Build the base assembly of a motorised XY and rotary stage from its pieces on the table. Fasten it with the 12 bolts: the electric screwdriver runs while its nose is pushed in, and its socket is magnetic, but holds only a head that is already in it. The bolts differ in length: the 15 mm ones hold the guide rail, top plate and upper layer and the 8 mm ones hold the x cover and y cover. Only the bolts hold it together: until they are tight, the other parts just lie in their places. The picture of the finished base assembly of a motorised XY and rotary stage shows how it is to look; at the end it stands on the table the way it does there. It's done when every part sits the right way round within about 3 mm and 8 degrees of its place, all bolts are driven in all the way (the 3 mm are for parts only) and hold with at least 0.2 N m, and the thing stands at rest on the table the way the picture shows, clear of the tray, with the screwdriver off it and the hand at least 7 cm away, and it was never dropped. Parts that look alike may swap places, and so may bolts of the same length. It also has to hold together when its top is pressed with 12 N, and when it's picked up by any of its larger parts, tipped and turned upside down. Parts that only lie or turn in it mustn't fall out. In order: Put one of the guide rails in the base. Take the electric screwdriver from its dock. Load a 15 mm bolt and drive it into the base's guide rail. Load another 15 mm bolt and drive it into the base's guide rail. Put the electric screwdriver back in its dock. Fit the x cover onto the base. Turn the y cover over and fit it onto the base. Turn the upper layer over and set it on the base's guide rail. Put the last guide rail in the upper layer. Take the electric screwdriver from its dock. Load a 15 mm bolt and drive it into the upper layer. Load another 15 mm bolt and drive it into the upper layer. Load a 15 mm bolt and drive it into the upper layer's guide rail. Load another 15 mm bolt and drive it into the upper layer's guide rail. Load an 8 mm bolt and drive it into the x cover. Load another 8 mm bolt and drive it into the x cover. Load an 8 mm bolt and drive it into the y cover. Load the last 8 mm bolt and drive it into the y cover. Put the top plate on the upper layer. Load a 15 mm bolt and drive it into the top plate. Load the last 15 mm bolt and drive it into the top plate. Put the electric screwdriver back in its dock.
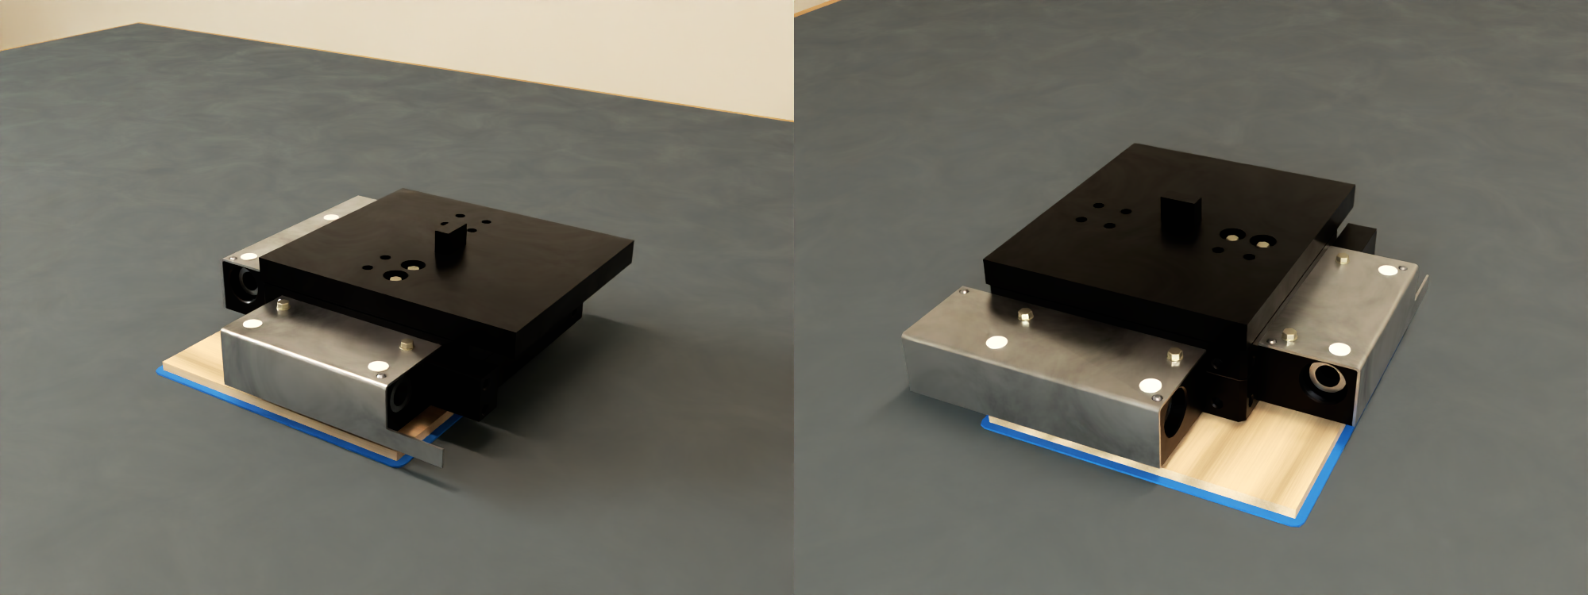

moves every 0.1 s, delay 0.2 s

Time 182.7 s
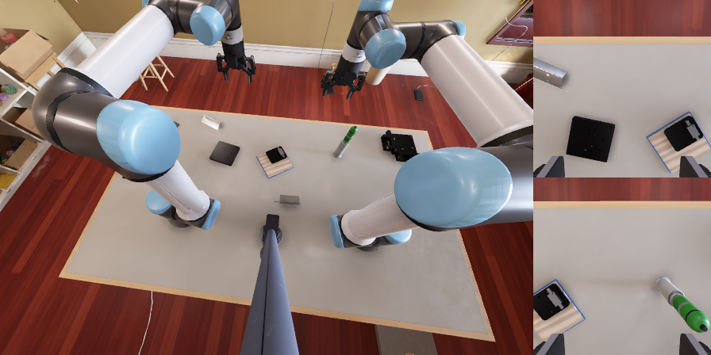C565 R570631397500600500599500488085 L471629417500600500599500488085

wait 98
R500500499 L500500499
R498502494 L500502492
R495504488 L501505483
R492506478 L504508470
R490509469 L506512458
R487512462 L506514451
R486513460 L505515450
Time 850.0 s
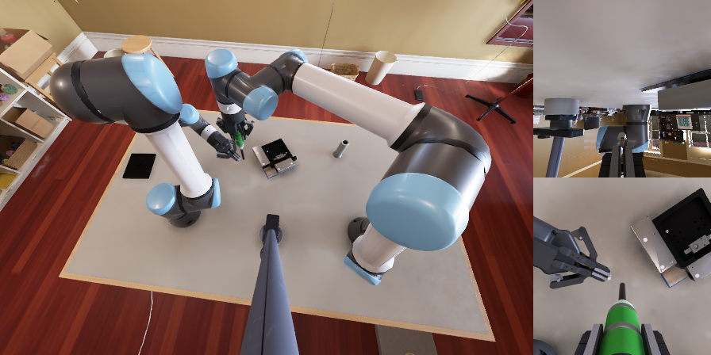C565 R473643356500600502599500488031 L466691361576532443560499580002

L502499499
hold
hold
hold
hold
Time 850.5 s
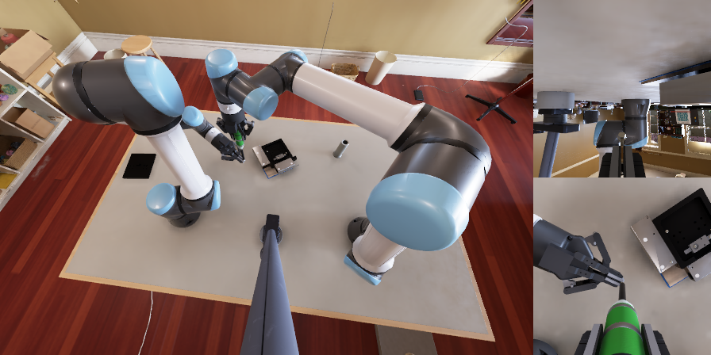C565 R473643356500600502599500488031 L471690358577530443560500580002

hold
hold
hold
hold
hold
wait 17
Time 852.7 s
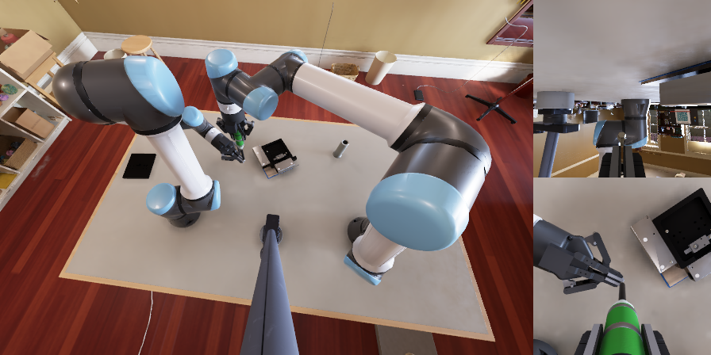C565 R473643356500600502599500488031 L471690358577530443560500580002

hold
hold
hold
hold
hold
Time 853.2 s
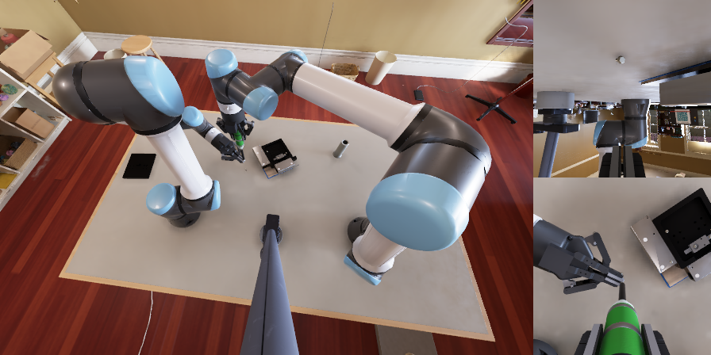C565 R473643356500600502599500488031 L471690358577530443560500580002

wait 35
R500501500
R499503501
R499503501
R500503501
hold
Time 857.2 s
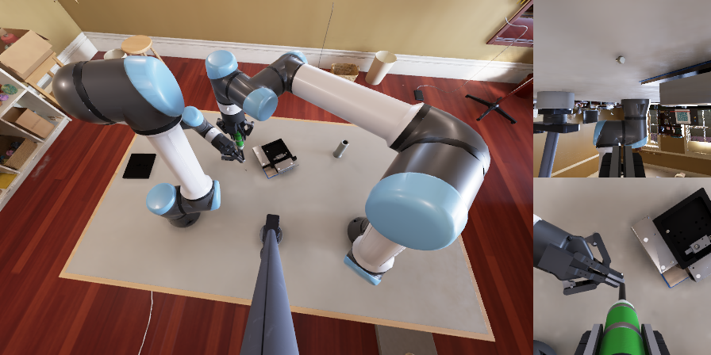C565 R473644357500600502599500488031 L471690358577530443560500580002

R500500500
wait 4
R500499499
hold
R500499499
hold
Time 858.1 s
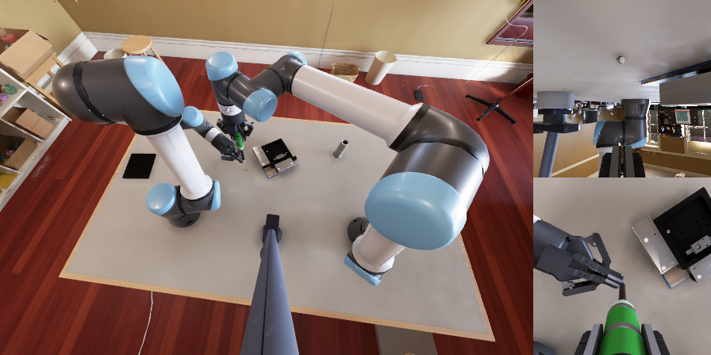C565 R473645357500600502599500488031 L471690358577530443560500580002

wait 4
R500501500
R500503500
R500504500
R500504500
R500504500
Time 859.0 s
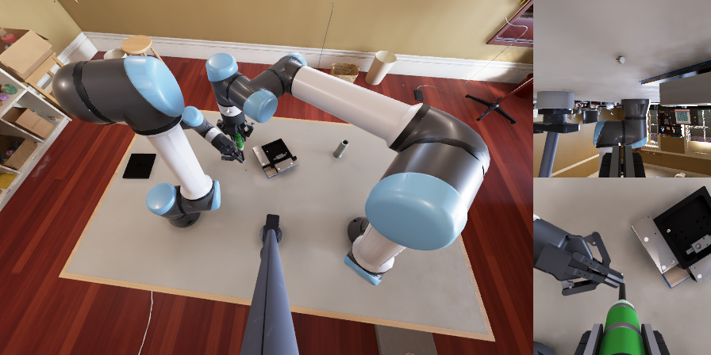C565 R473646356500600502599500488031 L471690358577530443560500580002

R500506499
R500506499
R500505500
L500498500
hold
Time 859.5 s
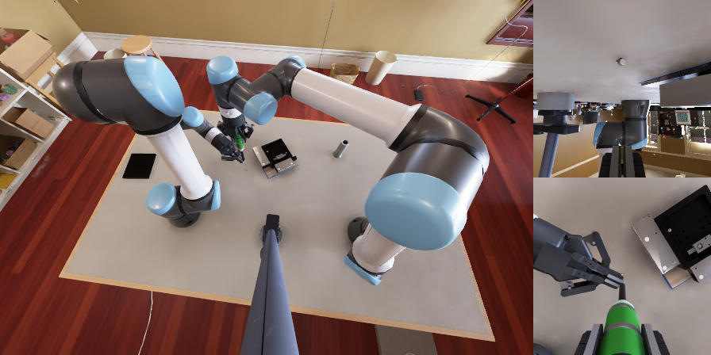C565 R473647356500600503599500488031 L471691358577530443560500580002

R500502499
R500500499
hold
R500501500
hold
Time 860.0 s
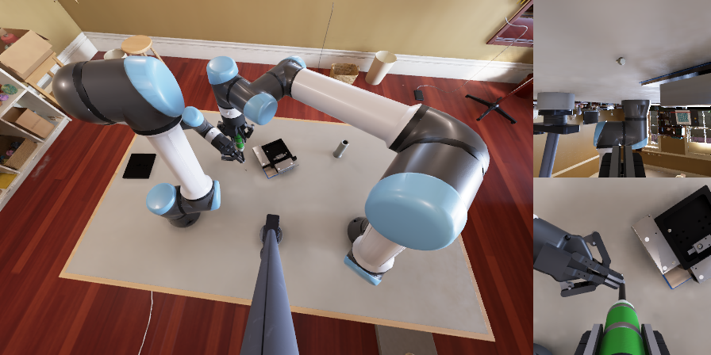C565 R473647356500600503599500488031 L471691358576530443560500580002

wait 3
L500499500499500500506
R500500499 L500500500
R499499500
hold
R500496500
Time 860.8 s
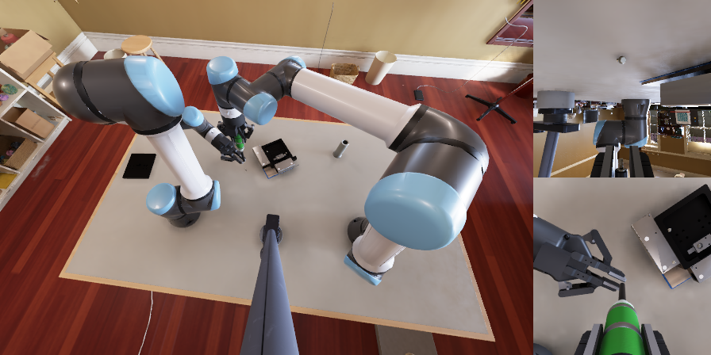C565 R473647356500600502599500488031 L471690358577529443560500580012

R500493500
R500489500
R500487500
R500489501
R500494500
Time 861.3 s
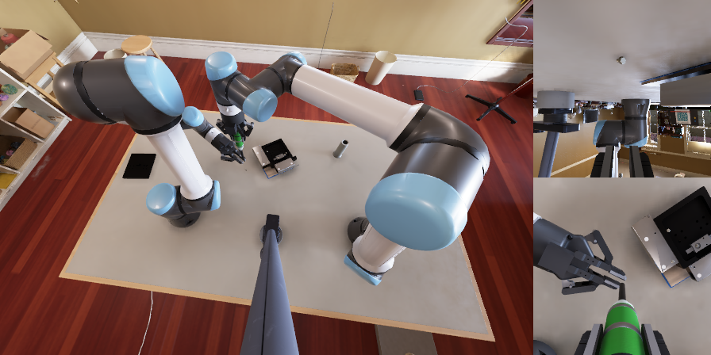C565 R473644356500600502599500488031 L471691358577529443560500580012

hold
hold
hold
hold
hold
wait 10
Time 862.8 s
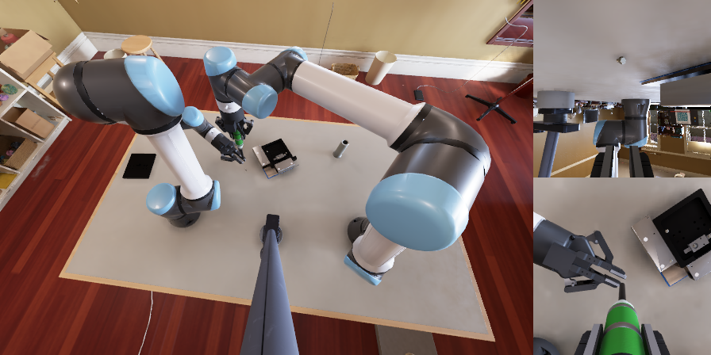C565 R473642356500600502599500488031 L471691358577529443560500580012

hold
hold
hold
hold
hold
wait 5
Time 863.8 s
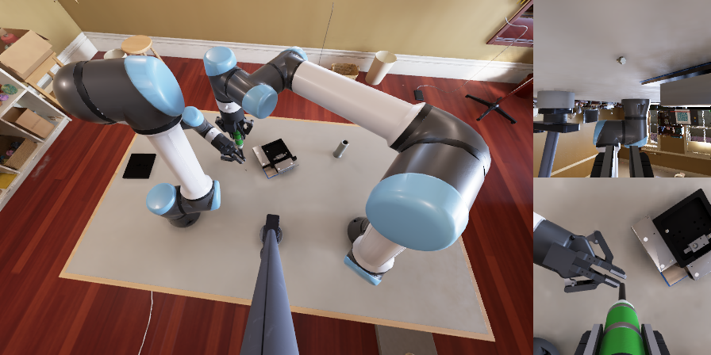C565 R473642356500600502599500488031 L471691358577529443560500580012

hold
hold
hold
hold
hold
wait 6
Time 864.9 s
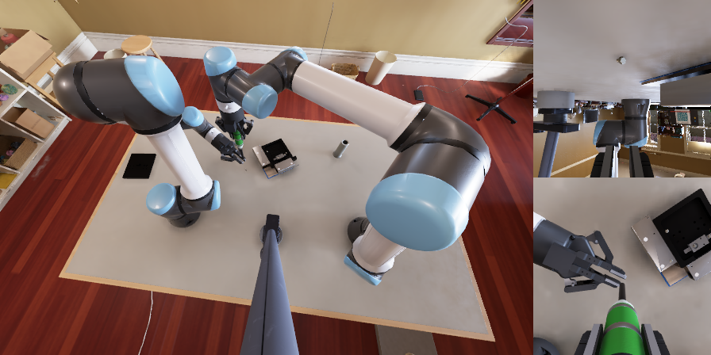C565 R473642356500600502599500488031 L471691358577529443560500580012

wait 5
R501498501
R503494504
R507490508
R514489515
R521492522
